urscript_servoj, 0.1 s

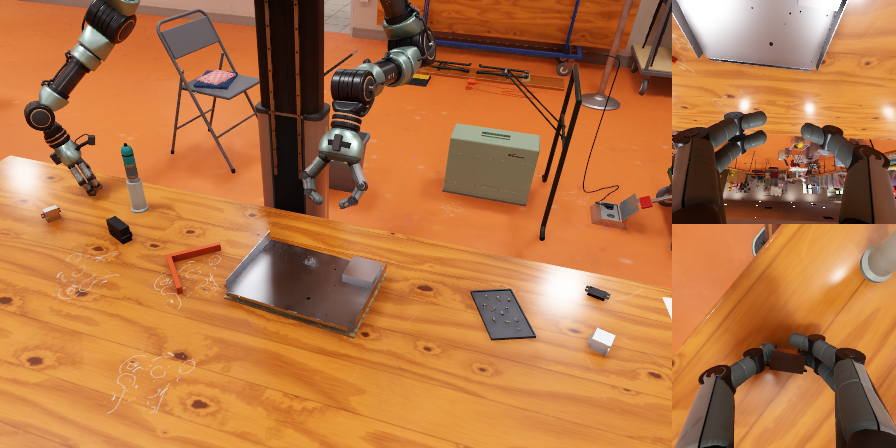R joints -5 35 45 61 -70 -81, 222 -486 25, -17 34 -92, 75 65 11, 20, tips 0 -19 145, 12 14 145, -12 23 147. L joints -25 21 123 12 -62 -77, 420 299 251, 57 0 -82, 0 100 0, 35, tips 0 26 135, 12 -26 137, -12 -26 137. Torso joints 932. Base. Camera 1276 589 827, -78 -25 -57, -32 95 2
servoj([-0.0869, 0.6179, 0.7830, 1.0609, -1.2225, -1.4072]) # right
rq_move(215) # right
set_thumb([0.000, -0.019, 0.145]) # right
set_index([0.012, 0.014, 0.145]) # right
set_middle([-0.012, 0.023, 0.147]) # right
servoj([-0.4283, 0.3695, 2.1424, 0.2134, -1.0813, -1.3459]) # left
rq_move(185) # left
set_thumb([0.000, 0.026, 0.135]) # left
set_index([0.012, -0.026, 0.137]) # left
set_middle([-0.012, -0.026, 0.137]) # left
set_torso([0.932])
set_base([0.000, 0.000, 0.0000])

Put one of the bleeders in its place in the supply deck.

rq_move(245) # right
set_thumb([0.000, -0.012, 0.143]) # right
set_middle([-0.012, 0.012, 0.144]) # right
rq_move(23) # left
set_thumb([0.000, 0.069, 0.147]) # left
set_index([0.012, -0.068, 0.148]) # left
set_middle([-0.012, -0.068, 0.148]) # left
set_base([0.000, 0.000, -0.0003])
